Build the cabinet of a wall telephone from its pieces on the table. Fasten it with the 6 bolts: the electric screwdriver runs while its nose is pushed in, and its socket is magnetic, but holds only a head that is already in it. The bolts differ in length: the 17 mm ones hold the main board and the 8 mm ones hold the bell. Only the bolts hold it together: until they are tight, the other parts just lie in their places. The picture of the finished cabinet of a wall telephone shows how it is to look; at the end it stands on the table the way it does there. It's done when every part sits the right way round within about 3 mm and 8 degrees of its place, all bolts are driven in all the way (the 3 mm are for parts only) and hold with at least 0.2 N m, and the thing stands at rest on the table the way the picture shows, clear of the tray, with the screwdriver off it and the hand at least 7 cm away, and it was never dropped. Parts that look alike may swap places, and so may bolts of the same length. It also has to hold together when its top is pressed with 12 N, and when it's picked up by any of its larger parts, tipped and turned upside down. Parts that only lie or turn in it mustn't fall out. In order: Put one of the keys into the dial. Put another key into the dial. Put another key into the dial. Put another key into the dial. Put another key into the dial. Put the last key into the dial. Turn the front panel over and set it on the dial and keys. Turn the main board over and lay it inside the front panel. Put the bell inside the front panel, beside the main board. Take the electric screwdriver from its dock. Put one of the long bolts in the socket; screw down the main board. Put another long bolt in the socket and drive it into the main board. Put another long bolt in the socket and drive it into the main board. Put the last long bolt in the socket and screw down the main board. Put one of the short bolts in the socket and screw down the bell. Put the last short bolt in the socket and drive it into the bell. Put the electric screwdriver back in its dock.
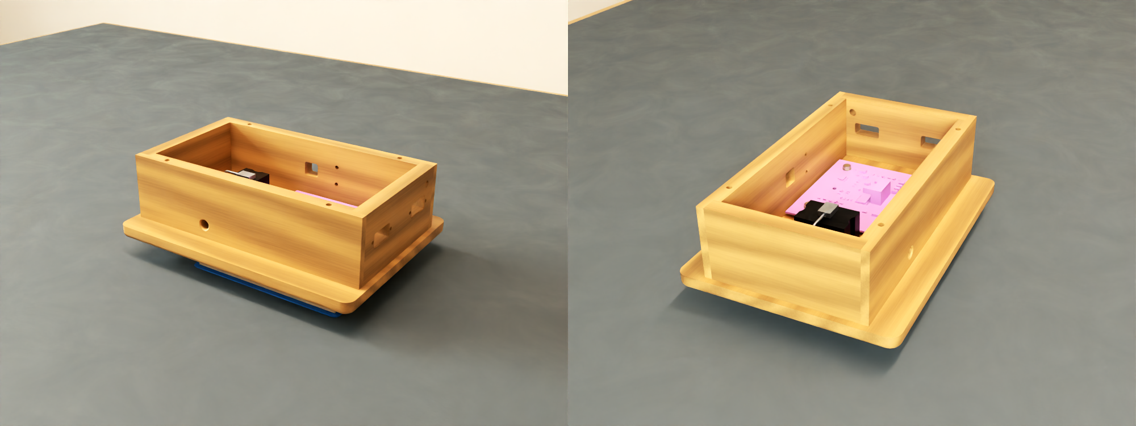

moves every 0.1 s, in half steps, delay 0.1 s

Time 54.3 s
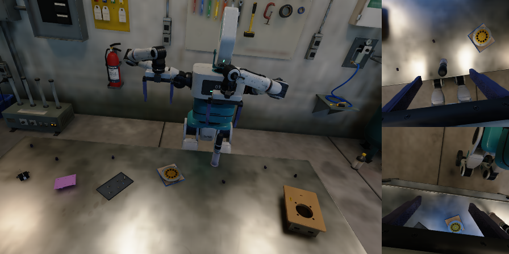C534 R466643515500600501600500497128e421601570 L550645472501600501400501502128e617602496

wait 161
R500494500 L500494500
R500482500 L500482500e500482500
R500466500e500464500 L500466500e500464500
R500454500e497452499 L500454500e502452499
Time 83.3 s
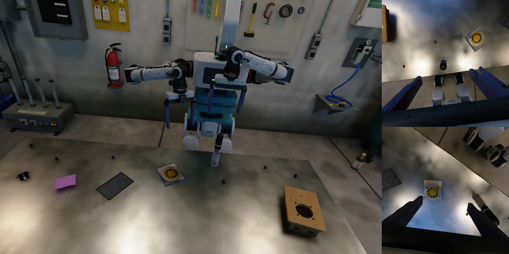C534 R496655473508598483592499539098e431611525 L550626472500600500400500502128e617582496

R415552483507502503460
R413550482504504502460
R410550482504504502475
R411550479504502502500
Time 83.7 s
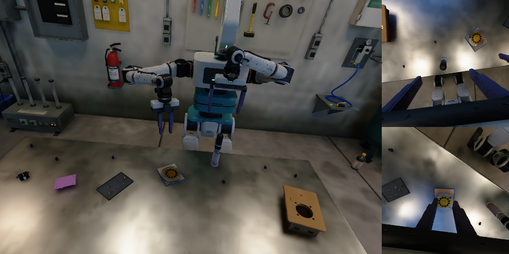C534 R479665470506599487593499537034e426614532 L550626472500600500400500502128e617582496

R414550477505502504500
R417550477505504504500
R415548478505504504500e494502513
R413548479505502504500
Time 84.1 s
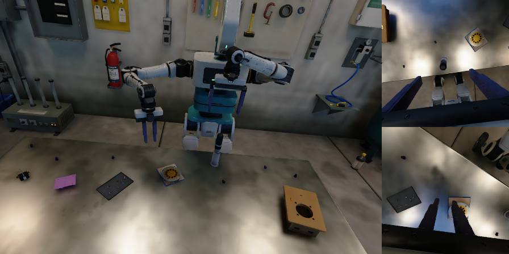C534 R458677465504600492594499535034e423617539 L550626472500600500400500502128e617582496

R414550481504502502500
R417552482504502502500
R417548482505504504500
R416546480505504504500
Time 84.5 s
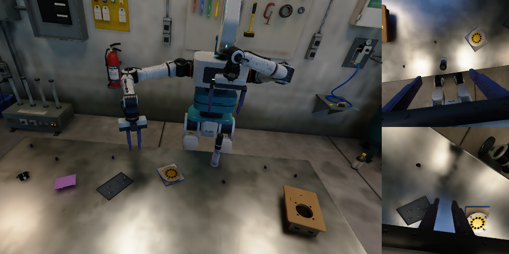C534 R441687461503600496594498534034e423619539 L550626472501600500400501502128e617582496

R415546474505502504500
R419546473504502502500
R432550479504502502500
R453550485
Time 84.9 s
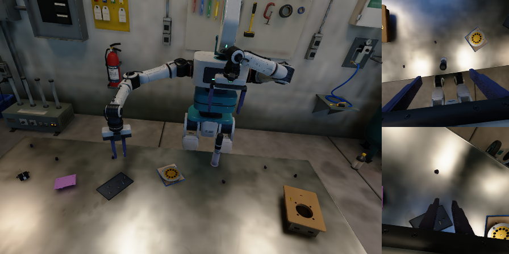C534 R423697456502600500595498532034e427622533 L550626472501600500400501502128e617582496

R476542489
R493530493499500503500
hold
hold
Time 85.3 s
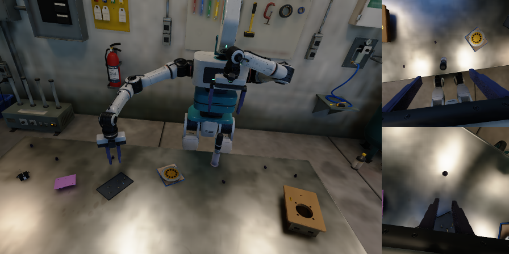C534 R418706455501600501595498532034e431626528 L550626472501600500400501502128e617582496

hold
hold
hold
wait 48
R498502504500510500488
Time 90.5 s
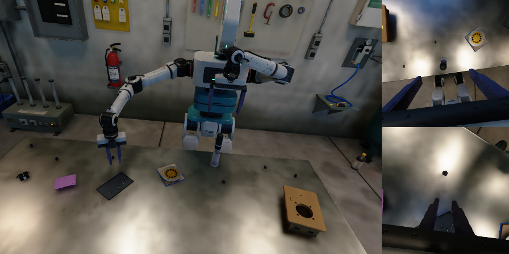C534 R419705455501600501595499532034e431626528 L550626472501600501400501502128e617582496

R491502513500528500500
R485502521500544500500e482492524
R482502528500556500500
R483502532500562500500
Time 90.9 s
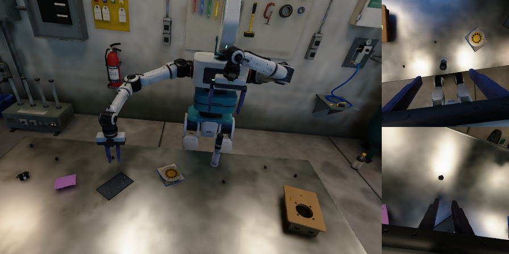C534 R416706459501600500600499502022e428625532 L550626472501600501400500502128e617583496

R484504534500562500500
R483504532500564500500
R483502530500564500500
R484504531502562499500
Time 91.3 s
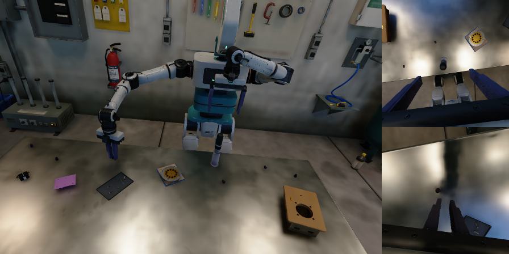C534 R412706465500600500592500460022e425625538 L550626472500600501400500502128e617583496

R484504531502562499500
R487506527500552500500
R491516520500536500500
R496524512500522500500
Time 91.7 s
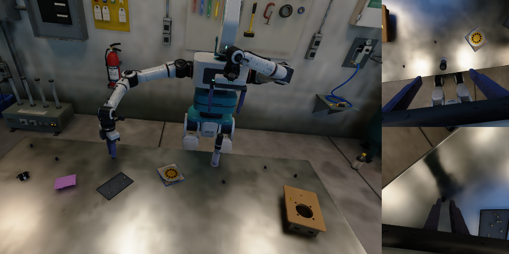C534 R409708471500600500568500427022e422624544 L550626472500600501400500502128e617583496

R496526505
R497522502e502500496
R500514500
R502504499500500500478
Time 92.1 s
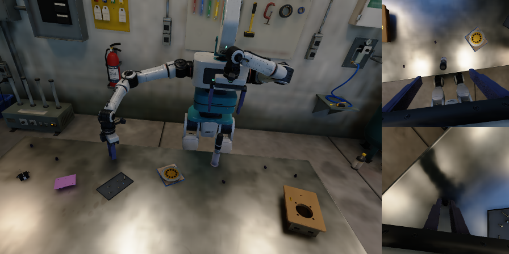C534 R409713473500600500563500422022e422625544 L550626472501600501400500502128e617582496

hold
hold
hold
hold
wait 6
